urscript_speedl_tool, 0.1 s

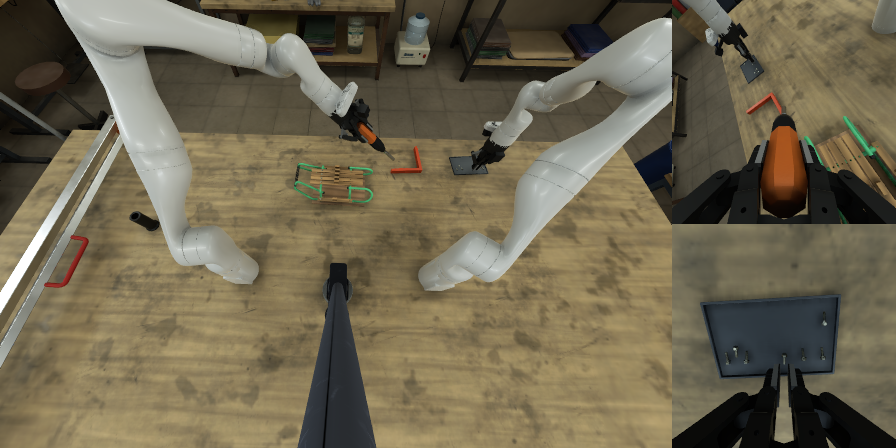R 596 758 607, 0 100 0, 100 0 -1, 8. L 93 551 574, 68 73 -1, -42 38 -82, 33. Camera 803, 0 91 41, 100 0 0

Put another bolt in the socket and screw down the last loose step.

speedl(in_tool([-0.003, -0.007, 0.045, 0.00, 0.00, 0.00]), a=5) # right
rq_move(228) # right
speedl(in_tool([0.000, 0.000, 0.000, 0.00, 0.00, 0.00]), a=5) # left
rq_move(186) # left
